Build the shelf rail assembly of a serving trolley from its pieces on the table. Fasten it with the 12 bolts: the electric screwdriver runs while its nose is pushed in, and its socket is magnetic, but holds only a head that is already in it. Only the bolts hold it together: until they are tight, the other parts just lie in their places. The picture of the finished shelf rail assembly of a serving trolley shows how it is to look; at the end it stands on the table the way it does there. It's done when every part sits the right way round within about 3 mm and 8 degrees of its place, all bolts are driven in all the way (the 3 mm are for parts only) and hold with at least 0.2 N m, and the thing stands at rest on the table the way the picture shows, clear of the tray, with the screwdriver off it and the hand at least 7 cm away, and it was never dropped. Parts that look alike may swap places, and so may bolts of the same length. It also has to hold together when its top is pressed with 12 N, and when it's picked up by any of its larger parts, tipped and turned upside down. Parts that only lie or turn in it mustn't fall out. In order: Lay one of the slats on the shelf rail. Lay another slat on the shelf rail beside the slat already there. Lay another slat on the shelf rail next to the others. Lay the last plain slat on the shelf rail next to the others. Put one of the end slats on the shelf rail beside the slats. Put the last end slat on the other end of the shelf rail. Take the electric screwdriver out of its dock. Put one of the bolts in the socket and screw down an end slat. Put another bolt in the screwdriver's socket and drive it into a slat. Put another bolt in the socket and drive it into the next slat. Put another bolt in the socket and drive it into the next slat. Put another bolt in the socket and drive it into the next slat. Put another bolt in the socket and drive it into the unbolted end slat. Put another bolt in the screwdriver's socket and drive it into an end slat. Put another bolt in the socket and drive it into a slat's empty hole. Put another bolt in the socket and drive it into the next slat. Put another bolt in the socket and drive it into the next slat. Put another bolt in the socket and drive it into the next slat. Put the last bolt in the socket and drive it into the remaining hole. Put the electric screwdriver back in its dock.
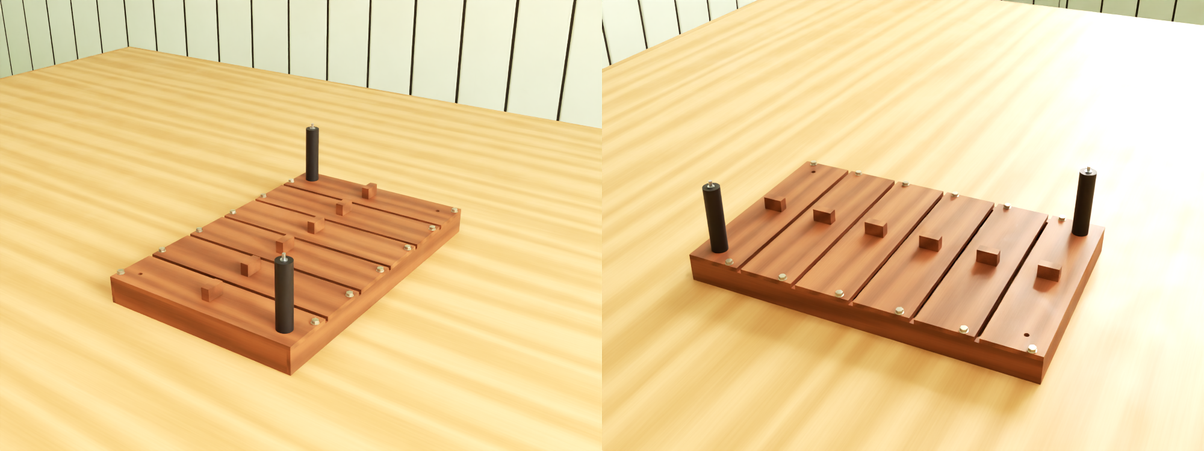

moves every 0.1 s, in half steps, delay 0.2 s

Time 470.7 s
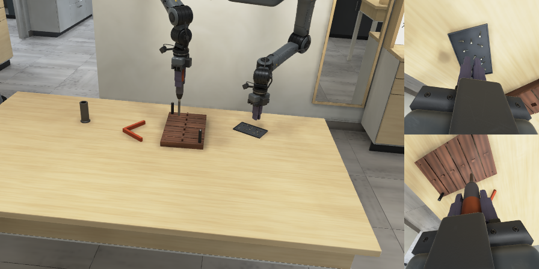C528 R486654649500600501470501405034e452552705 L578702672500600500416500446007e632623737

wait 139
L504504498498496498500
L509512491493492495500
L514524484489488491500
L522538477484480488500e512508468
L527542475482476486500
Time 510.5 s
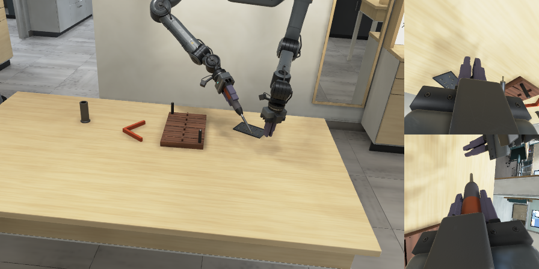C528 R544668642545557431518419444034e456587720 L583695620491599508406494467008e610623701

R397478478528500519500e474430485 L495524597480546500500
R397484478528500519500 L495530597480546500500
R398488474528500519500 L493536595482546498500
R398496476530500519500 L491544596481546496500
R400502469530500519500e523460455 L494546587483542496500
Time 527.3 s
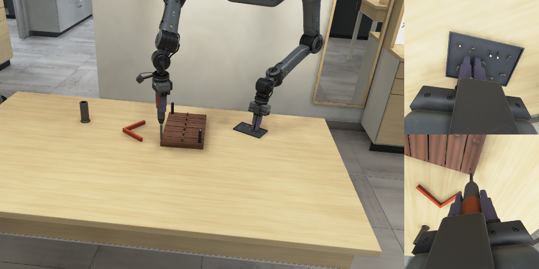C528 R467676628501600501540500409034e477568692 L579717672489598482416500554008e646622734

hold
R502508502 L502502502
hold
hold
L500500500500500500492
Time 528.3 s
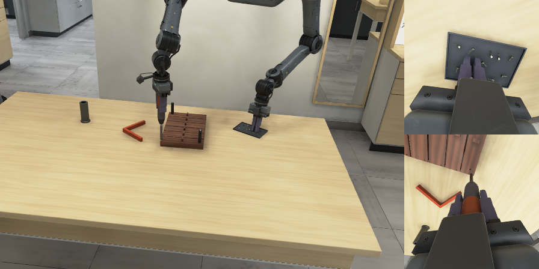C528 R467676628501600501540501409034e478568691 L579719672488598482416500555003e646622733

hold
hold
R500506502
hold
R500508502
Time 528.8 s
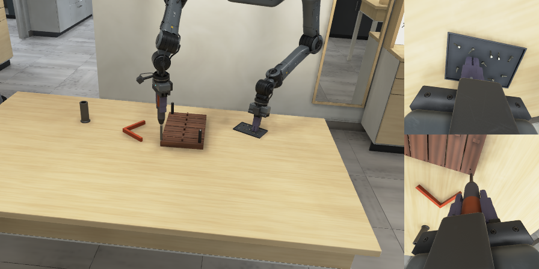C528 R467676628501600501540500409034e478568691 L579719672488598482416500555002e646622733

hold
hold
hold
hold
R500508502
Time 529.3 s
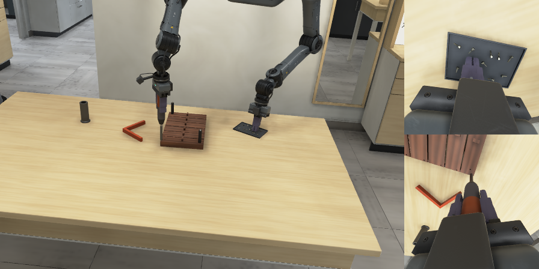C528 R467676628501600501540500409034e478568691 L579719672488598482416500555002e646622733

hold
hold
hold
hold
R500508502
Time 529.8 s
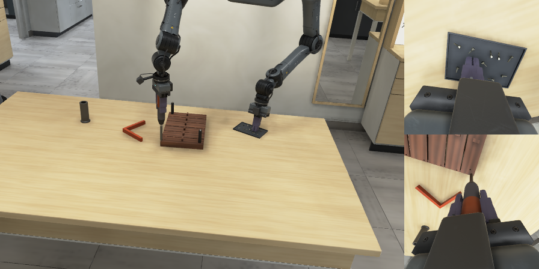C528 R467677628501600501540500409034e478569691 L579719672488598482416500555002e646622733

hold
R502508500
hold
L502500502
hold
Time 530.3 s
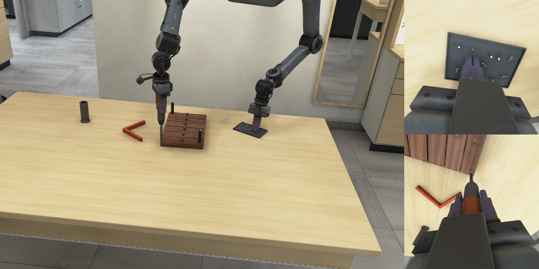C528 R467677628501600501540501408034e479569691 L579719672488598482416500555002e646622733

R500508502
hold
hold
hold
hold
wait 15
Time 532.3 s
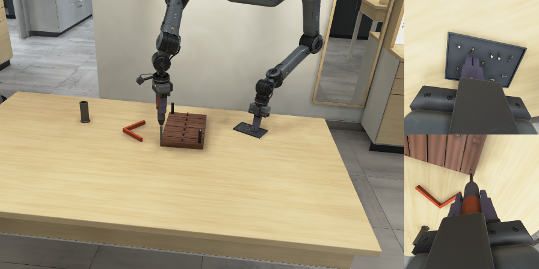C528 R467677628501600501540501409034e479569691 L579719672488598482416500555002e646622733

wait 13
L500496502
R500506502 L500490500
R500504504498500500500 L503478490504494502500
R499500508496500500500 L503462473506486503500
R496500515492500497500 L502452451508478503500
R490500521487500495500 L502448431512468503500
R489500525483500494500 L502456415517460504500
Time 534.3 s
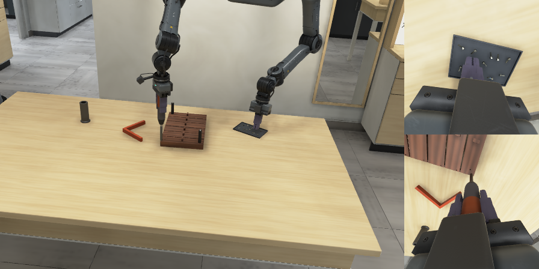C528 R467677629500600499540499409034e475568692 L580714669488598483413498550002e645622735

R488504532479500492500 L503468407519456504500
R488508534477500493500 L505476405518454502500
R488508534477500493500 L507476405518454500500
R487508530479500492500 L507476407518454500500
R489510527481500494500e464502553 L503478407518454498500
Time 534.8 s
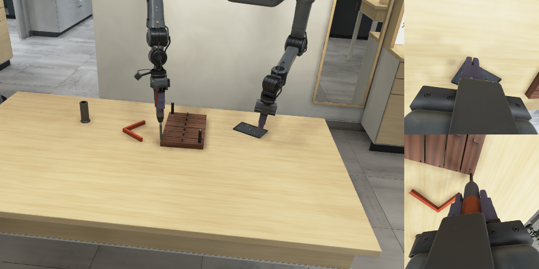C528 R465677636507598480540478411034e451564710 L581703646489599494401489513002e624625728

R493506523485502496500 L503482405518454496500
R494502517492502497500 L507482403518454496500
R497494506496500500500 L506482411518458496500
R500482500 L503484423515464494500
R509470489504498500500 L503488441509472495500
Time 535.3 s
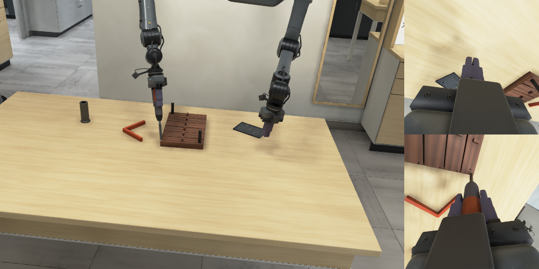C528 R462679643513592462538461416034e440565724 L582697619490599508406493468002e610622700

R514466484510498501500 L503494459506482497500
R523458475516498500500 L504500479504490498500
R531454470520500502500
R536452466522498501500
R540454465522498499500
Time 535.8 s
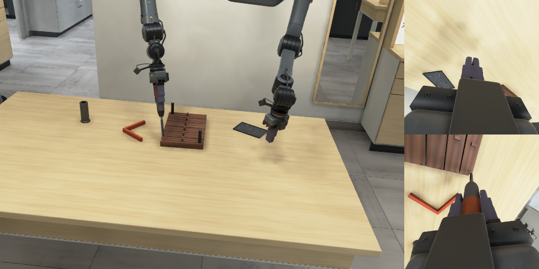C528 R465671641513594470539467414034e442561720 L583695605491598515416500446002e607615681

R549458472514498496500
R562464483505496491500
R576474495494496485500e498494500
R589482502484496480500 L498500500
R595492507479496476500
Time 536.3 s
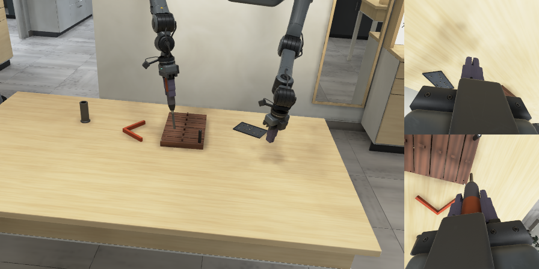C528 R478660633515598485541480411034e451556706 L583695605491598515416500446002e607615681

R600500510477494473500
R602506510475494473500
R602512512473496473500e491546529
R604516510473498473500
R606518508475496473500
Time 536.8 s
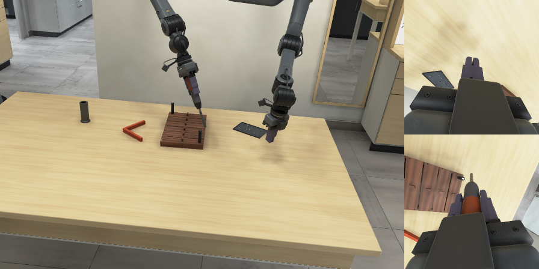C528 R505659635537587468538454419034e446563714 L583695605491598515416500446002e607614681

R609518505473496475500
R611520505473498475500
R605522504475498475500e541568503
R595522501477498478500
R572516500482498484500
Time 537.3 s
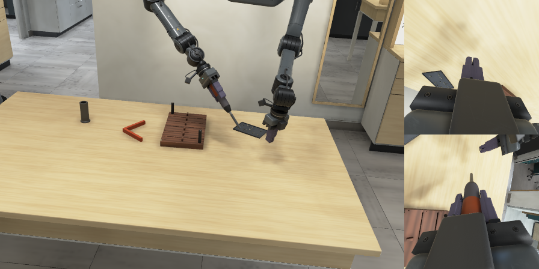C528 R535664637557565450525429435034e451580719 L583695605491598515416500446002e607615681

R546512501489500489500
R522506499493500495500
hold
R500500500
hold
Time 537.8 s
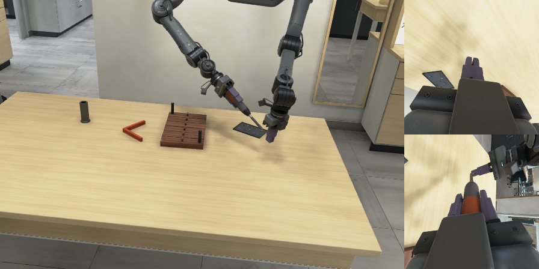C528 R552669637565550443516418446034e460591719 L583695605491598515416500446002e607615681

R500498502498500498500
R500498500
hold
hold
hold
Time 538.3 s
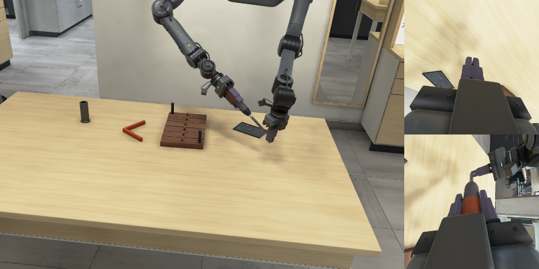C528 R552669638566549443515417446034e460592719 L583695605491598515416500446002e607615681

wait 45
R502500498
R503504494
R507508487
R508512481
R509514477
R509516477
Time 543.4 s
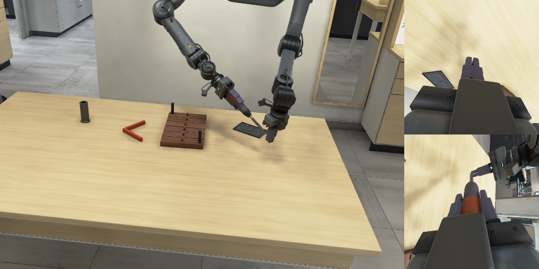C528 R553670636566549443516417446034e462593718 L583695605491598515416500446002e607615681

R506512481
R505506489 L500498500
R501504494
R502502498
R502500500
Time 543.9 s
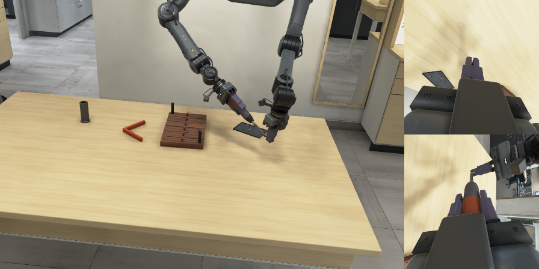C528 R555674631566549443516417446034e467595715 L583694605491598515416500446002e607615681

R504500500
R504500502
R506498501
R513496507498506502500
R520496514496512504500
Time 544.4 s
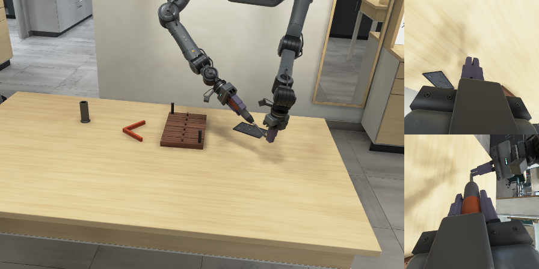C528 R555674631566549443515417447034e468595715 L583695605491598515416501446002e607615681

R526498519509528493500
R526498519525546473500e516536530 L498498500500500502500
R526500517532552462500 L498498500
R522500514533552456500
R513500511535546452500
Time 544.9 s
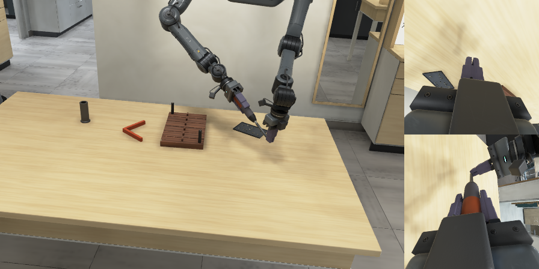C528 R560674635554550432496421439034e470601721 L583694605491598515416500446002e607615681

R504500504534538448500
R500500498534536446500
R500500500534536446500
R502500502534536448500
R502500500534536448500e517518524
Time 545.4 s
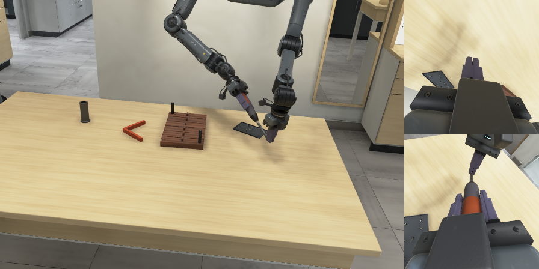C528 R563674636547550427438460432034e475611731 L583694605490598515416500446002e607615681

R502500500522524465500
R500500500509508487500
hold
hold
hold
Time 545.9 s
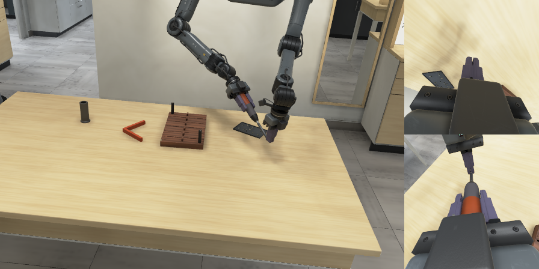C528 R563674636547550427415502447034e479615737 L583695605490598515416500446000e607615681

hold
L500502500500500500514
L500502500500500500512
R500496498
hold
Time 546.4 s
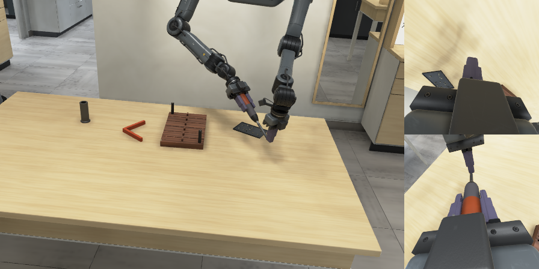C528 R563674637547551428416502446034e479615737 L583694605490598515416500446000e607615681

hold
hold
hold
hold
hold
hold
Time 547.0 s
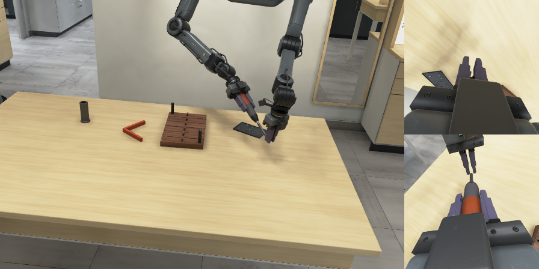C528 R563674636547551428416502446034e479615737 L583695605490598515416500446012e607615681

hold
R498498502
R498496504
R495492509 L500500500
R491488513
R490488515
R490488517
R491490513
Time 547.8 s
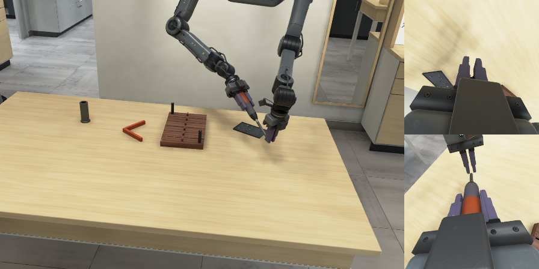C528 R562672638547551428416502447034e477614739 L583695605490598515416500446012e607615681

R495492509
R496494504
hold
hold
hold
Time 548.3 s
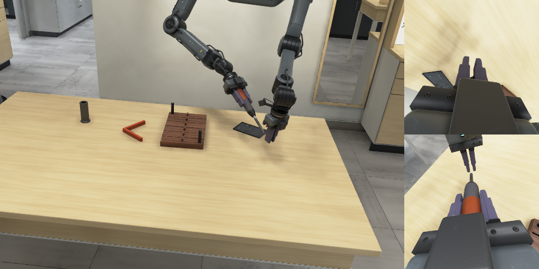C528 R560670641547551428416502446034e473614742 L583695605490598515416500446012e607615681

hold
hold
hold
hold
hold
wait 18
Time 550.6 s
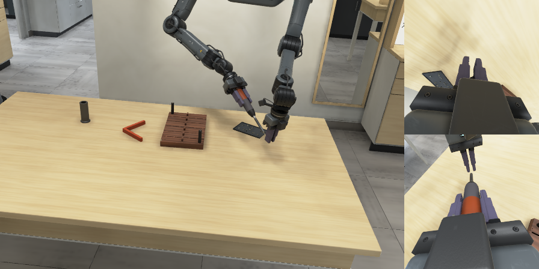C528 R560670641547551428416502446034e473614742 L583695605490598515416500446012e607615681

hold
hold
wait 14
R494496501500500500500 L500500502500504500500
R482494502502500502500 L499500508498514502500
R462486506509500505500 L494500519496530502497
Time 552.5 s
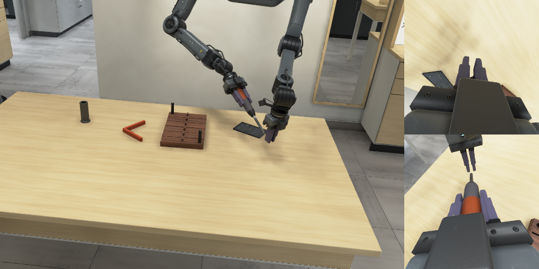C528 R560670641547551428416502446034e473614742 L583695605490598515416500446012e607615681

R439478511515500510500 L490500531496550504506
R439478509513500511500 L492500531496550504500
R466486504 L496500517498526504500
hold
R502498498500500500500 L504500498500500500500
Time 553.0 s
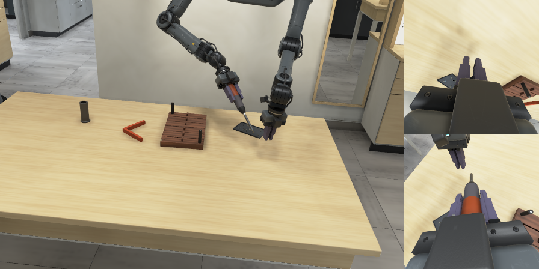C528 R549667643543560433415501447034e465609743 L581695611492599515403496476008e609618687

hold
hold
hold
hold
hold
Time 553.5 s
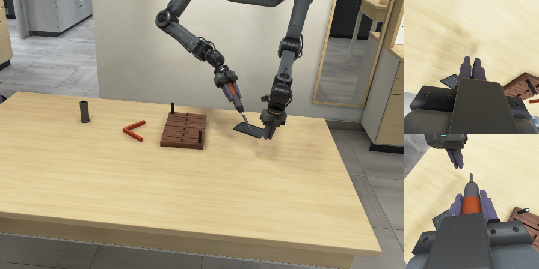C528 R548666644543561434416501446034e464608743 L582695611492599515402495479008e609619688

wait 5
L498500498
Le490496497
L500498498
L500498500e488496499
hold
hold
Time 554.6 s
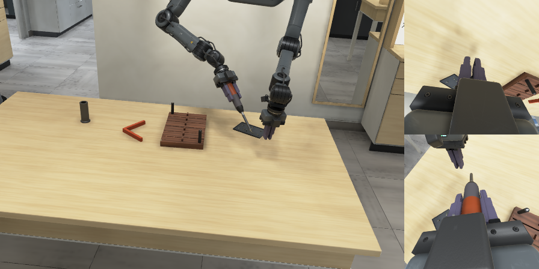C528 R548666643543561434416501446034e464608743 L581694611492599515402495478008e607618687

hold
hold
L500500500
hold
hold
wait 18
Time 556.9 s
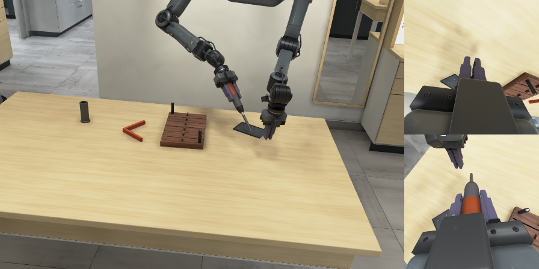C528 R548666644543561434416501446034e464608743 L582694611492599515402496478008e606618687

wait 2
L500500498
Le508502501
hold
Le512504503
hold
L502500502
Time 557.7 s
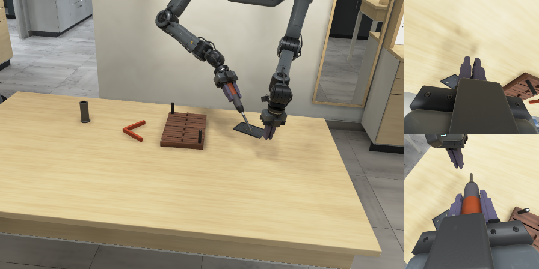C528 R548666644543561434416501446034e464608743 L582694611492599515402496478008e607618687

R500498500 L498498502500500502500
hold
L500500500
hold
hold
hold
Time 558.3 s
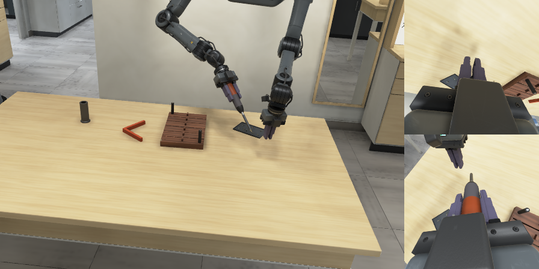C528 R548666644543561434416501446034e464608743 L582694611492599515402495479008e608619688

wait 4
R470492505506500503500 L496500515498526502500
R423480513519500510500e449460496 L490502537495566507500
R393474517526500517500 L484504554495590509500
R389476513526500519500 L482502554495594511500
R396482510526500517500 L486502552495594511500
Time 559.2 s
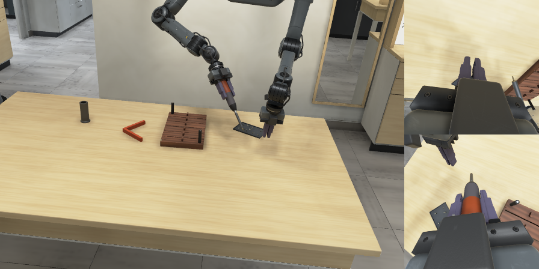C528 R537664645539570440415502447034e459604743 L581695617494599515401492512008e610620691

R396488508528500517500 L486504556497596510500
R394494506528500517500e476454467 L484506556499596510500
R394498506528500519500 L482508556499594510500
R396504506528500519500 L484508556501594510500e510504515
R400508506528500519500 L485510558501596510500
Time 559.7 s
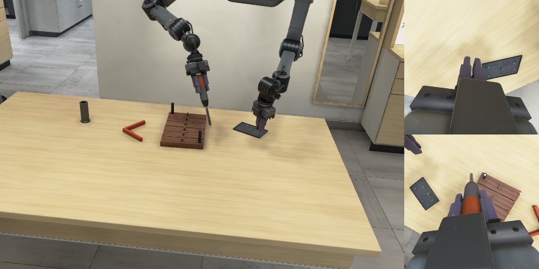C528 R508661648526589462415502447034e448591737 L576696632498599515452486586008e613624701

R402514501526500519500 L484512554501594510500
R403516499526500517500 L484514556503594510500
R412518490524502515500 L484514556505594509500
R427518478520500514500 L484516554505594509500
R446516470518500512500 L486518552507594509500
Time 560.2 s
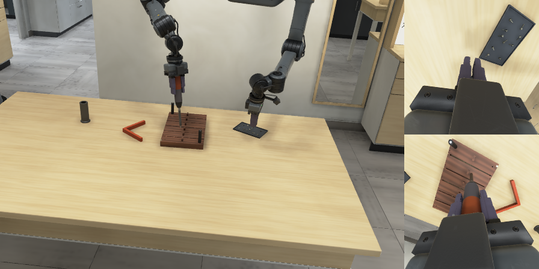C528 R481665649510599486415502447034e448583727 L571699648503599515542485590008e617625705

R462512464513500511500 L486520552507594509500
R476508467509500507500 L484522552507594509500e516498482
R485504478504500504500 L484526554509594509500
R491500491502500502500 L484528556511594511500
L484526554511594511500
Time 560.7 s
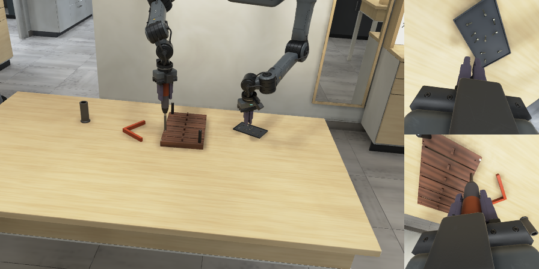C528 R470669641502600499415501447034e457579711 L567705663509598515597488519008e621624702

L486526550511586509500e503492473
L487524544511574509500
R500498500 L490518533509556507500
L494510519504536504500
L495506511502520502500
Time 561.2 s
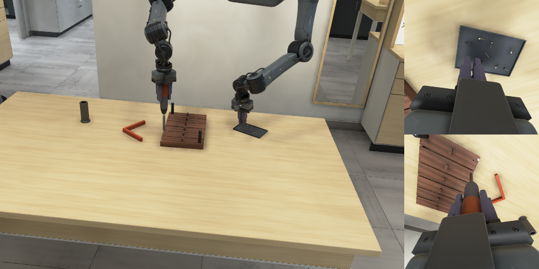C528 R469669640501600500415501447034e459578709 L563712678514598516581498442008e623622693

hold
hold
hold
hold
hold
hold
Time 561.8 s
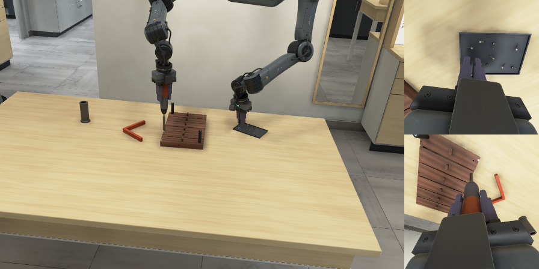C528 R469669640501600500415501447034e459578709 L562713680515598516573500432008e622622691

hold
hold
hold
hold
hold
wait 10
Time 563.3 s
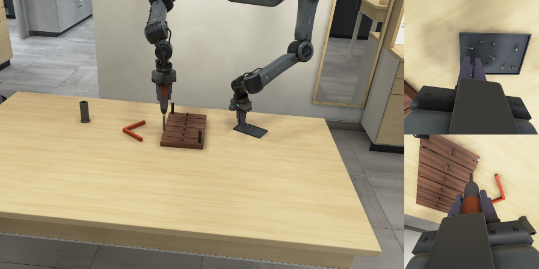C528 R469669640501600500415501447034e459578709 L562713680515598516573500432008e622622691

hold
hold
hold
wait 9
R498502500
R496506502
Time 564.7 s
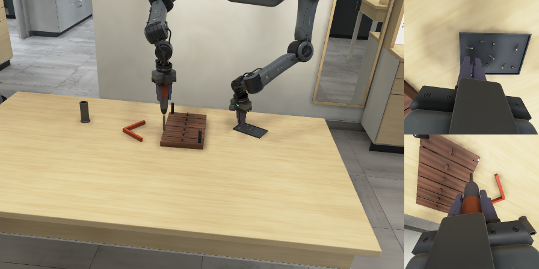C528 R469669640501600500415501447034e459578709 L562713680515598516573500432008e622622691

R495508507
R495510507
R496512504
R496512502
R498508500
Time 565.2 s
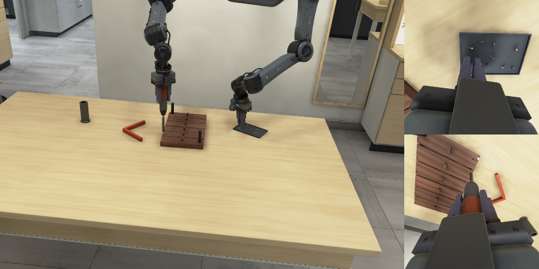C528 R468672641501600500415501447034e459579710 L562713680515598516573500432008e622622691

hold
R500500500
hold
hold
hold
hold
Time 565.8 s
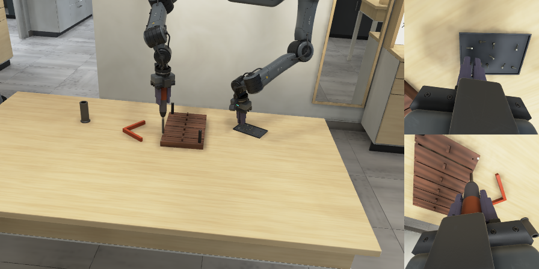C528 R468674642501600500415501447034e459580710 L562713680515598516573500432008e622622691

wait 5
R498500498
R498502498
R500504500
R500504500
R500504500
hold
R500504498
